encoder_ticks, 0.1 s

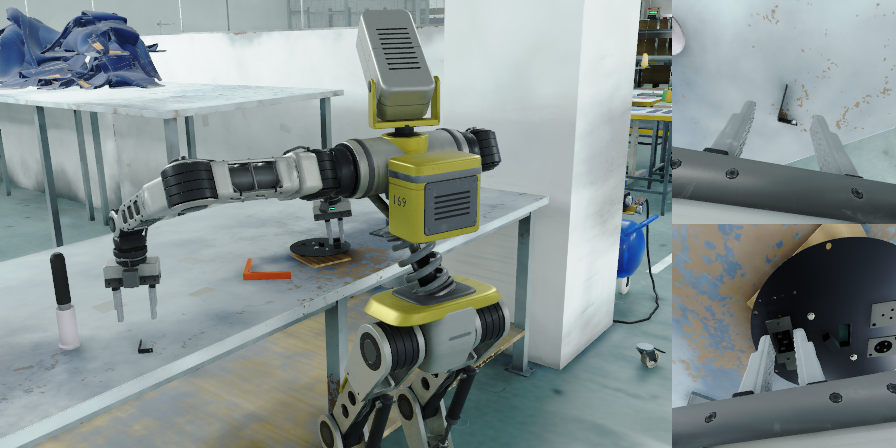R joints 68 16 -76 72 -118 96 -98, 517 -93 55, 3 -14 -99, 49 87 -11, 21. L joints 68 110 -92 102 -87 66 -28, 234 567 75, 1 1 -100, -34 -94 -1, 58. Torso joints 374. Base. Camera -1167 860 649, 84 -47 -27, -50 -87 -3
2827,2225,1187,2862,701,3141,932,21,2820,3297,1005,3212,1054,2801,1733,58,374,0,0,2048

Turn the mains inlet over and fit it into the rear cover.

2821,2237,1199,2865,715,3128,921,0,2820,3296,1005,3211,1054,2801,1733,58,374,0,0,2048
